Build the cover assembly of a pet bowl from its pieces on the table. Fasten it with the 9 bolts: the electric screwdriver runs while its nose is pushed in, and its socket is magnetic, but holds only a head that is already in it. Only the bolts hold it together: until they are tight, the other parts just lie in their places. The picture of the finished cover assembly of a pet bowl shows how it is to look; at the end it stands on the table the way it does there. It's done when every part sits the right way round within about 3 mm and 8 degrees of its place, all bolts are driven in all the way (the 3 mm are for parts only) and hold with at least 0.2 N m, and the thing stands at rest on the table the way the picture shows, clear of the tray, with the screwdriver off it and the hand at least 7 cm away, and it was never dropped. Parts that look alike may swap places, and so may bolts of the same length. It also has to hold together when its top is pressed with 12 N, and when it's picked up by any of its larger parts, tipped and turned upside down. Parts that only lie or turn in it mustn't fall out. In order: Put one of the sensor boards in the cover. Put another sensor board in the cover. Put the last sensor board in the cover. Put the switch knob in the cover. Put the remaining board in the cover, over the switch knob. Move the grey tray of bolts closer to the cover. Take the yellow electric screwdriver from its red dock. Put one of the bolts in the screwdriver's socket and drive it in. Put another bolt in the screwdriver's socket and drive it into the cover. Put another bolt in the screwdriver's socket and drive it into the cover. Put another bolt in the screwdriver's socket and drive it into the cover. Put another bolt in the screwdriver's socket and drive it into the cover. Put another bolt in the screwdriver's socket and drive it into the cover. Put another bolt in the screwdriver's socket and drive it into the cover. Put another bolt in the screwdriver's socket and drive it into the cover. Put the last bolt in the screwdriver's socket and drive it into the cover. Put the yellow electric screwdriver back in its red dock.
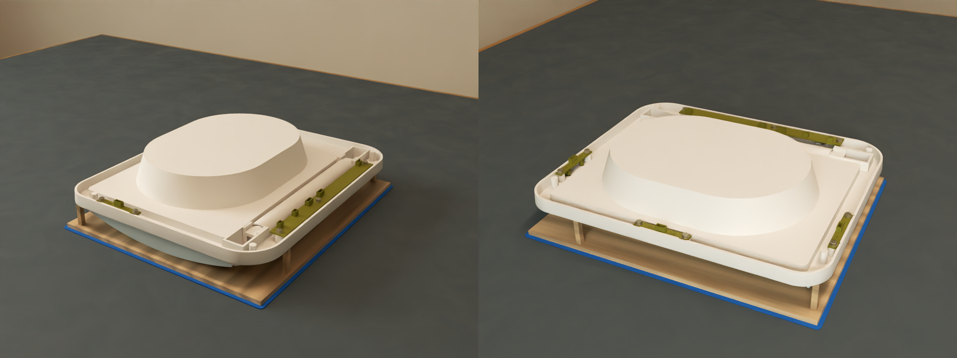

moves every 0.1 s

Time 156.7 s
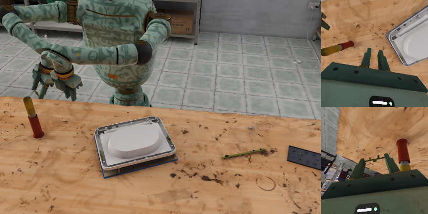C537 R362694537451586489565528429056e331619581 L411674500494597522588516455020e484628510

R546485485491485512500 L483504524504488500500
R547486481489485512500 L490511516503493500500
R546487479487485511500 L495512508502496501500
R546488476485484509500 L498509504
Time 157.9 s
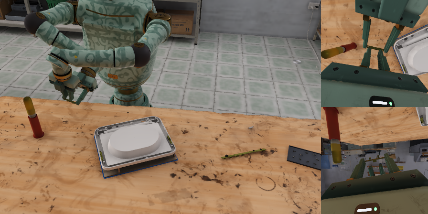C537 R407684507461540417592516465056e371618556 L407679507491596525592518465020e482631511

R499500500
hold
hold
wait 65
L501502501
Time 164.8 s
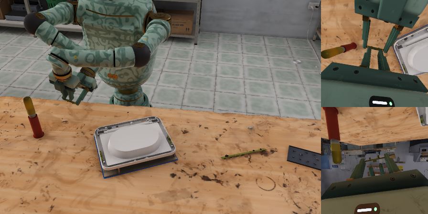C537 R406684507461540417592516465056e371618556 L407679506491596525592518465020e482631511

L501504502500501499500
L501506502
L500507502
L500506502501500500500
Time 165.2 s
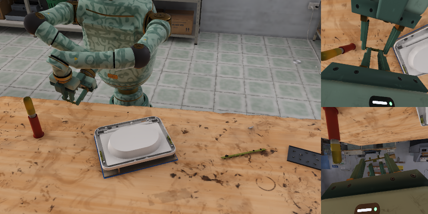C537 R406684507461540417592516465056e371618556 L407681507492596525592517464020e482633511

L500504502
L500502501
L500502501
hold
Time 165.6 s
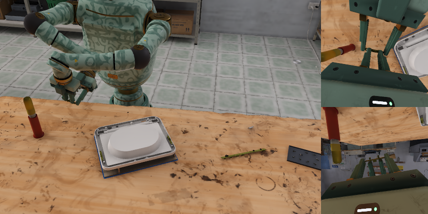C537 R406684507461540417592516465056e371618556 L407683507492596526592517464020e481634511

hold
L500500500
L500500500500500500492
L500500501
hold
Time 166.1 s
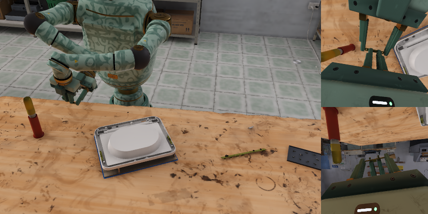C537 R406684507461540417592516465056e371618556 L407683507492596526592517464012e481634511

L501500501500500500495
hold
hold
hold
L500499500499500500497
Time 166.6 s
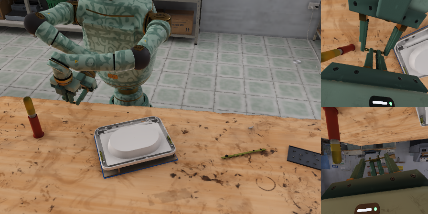C537 R407684507461540417592516465056e371618556 L407683507492596526592518464009e481634511

hold
hold
hold
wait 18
R500500501500500500514
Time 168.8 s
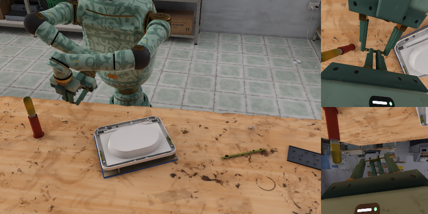C537 R407684507461540417592516465060e371618556 L407683507492596526592517464009e482634511

hold
hold
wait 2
R501498502
R502497504 L500500501
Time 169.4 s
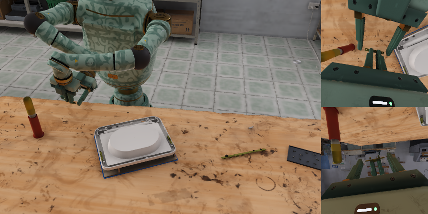C537 R407684508461540417592516465070e371618556 L407683507492596526592517464009e482634511

R504495509 L500500499
R506492514499501500500 L500501496500501500500
R505491517499505498500 L500502488500506501500
R502492519499509494500 L501502478499512501500
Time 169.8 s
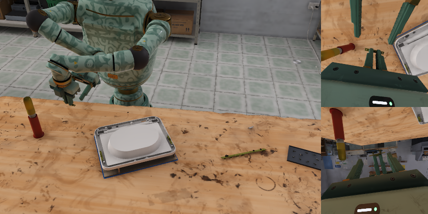C537 R409681514458541419591513460070e374615556 L407684503493596526589518458009e480634511

R497494518499515490500 L505502467498519502500
R491496517498521486500 L511501460498525503500
R487498515497524484500 L518501459497528503500
R485498514497525484500 L522501461497529504500
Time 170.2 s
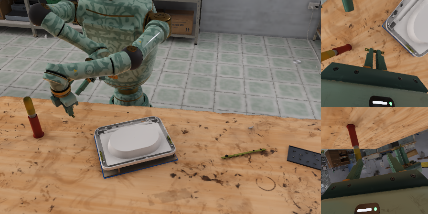C537 R404680521445549432575494434070e378609557 L413685486498597525566520428009e474636513

R484499514498525484500e494489505 L526501463497529504500
R482500514498526483500 L529501464496529503500e497500501
R481501512498526483500 L531502466496529503500
R480500512497525483500 L533501473497529503500
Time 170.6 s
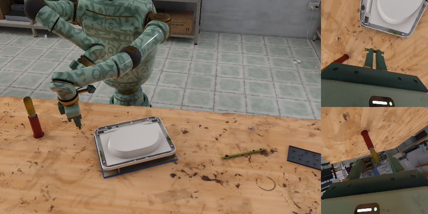C537 R396680527437562453541476412070e374603560 L425685472503598521528520406009e472635514

R480504513498525483500e474499508 L537506476497529503500
R480503509498525484500 L538506475496529503500
R480503508498524484500 L540508477497529503500
R480501509497524483500 L542509482497529503500
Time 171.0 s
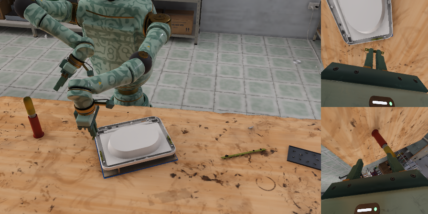C537 R388682530440575472504468405070e362603564 L440688462506599516489516402009e483639510

R479502509497525483500 L542512487497529503500
R479504507498525484500e466507517 L541513489497529504500e541513497
R481504506498524484500 L540515493498529504500
R482503506498524483500 L539517497498529503500
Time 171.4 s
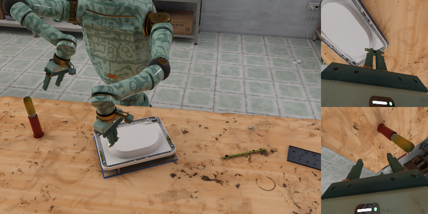C537 R378683534456589491456470416070e347605571 L461695457506600508442510419009e501646509

R482502506497525483500 L539520499497529503500
R483502506497525484500 L537522500497529503500
R486502506498524484500 L535525503498528503500
R487501505498524484500 L532527506498526503500
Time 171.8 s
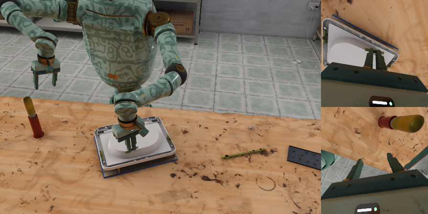C537 R372684536479598500422483440070e334608582 L477706458503600502413504451009e518655513

R488501505498523484500 L525526507498521503500
R490501504497521485500 L517522505499515502500
R493500503498517489500 L509515503500508501500
R496499502499511493500 L503509502
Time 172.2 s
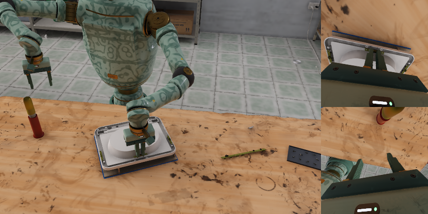C537 R368685538497600500407497464070e325612592 L483714460501600501405501468009e526661517

R499499501499505496500 L500504501
L500501500
hold
hold
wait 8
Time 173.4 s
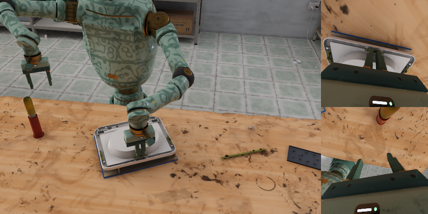C537 R368685538501600499405500468070e324613594 L483715460501600501405501468009e526661517

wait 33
L500500502
L500501503
L501502502500500501500
L500504501
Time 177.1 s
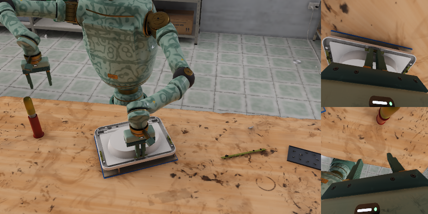C537 R368685538501600499405500468070e324613594 L483716460500600501405500468009e527662518

L500505500
L500505500
L500504500
L500503501
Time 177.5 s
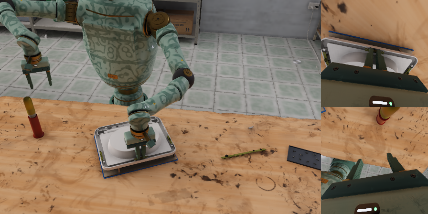C537 R368685538501600499405500468070e324613594 L483718460500600501405500468009e526663518

hold
L500500501
hold
L500501500
hold
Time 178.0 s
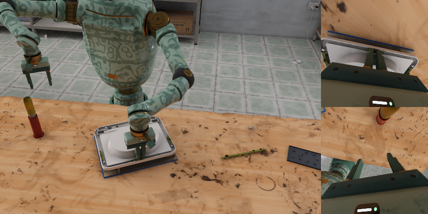C537 R368685538501600499405500468070e324613594 L483719460500600501405500468009e526663518

L500501501
hold
L501500500
L500499500
hold
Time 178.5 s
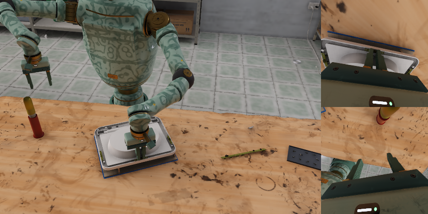C537 R368685538501600499405500468070e324613594 L483719460500600501405500468009e526663518

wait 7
L501500501
hold
L501500499
hold
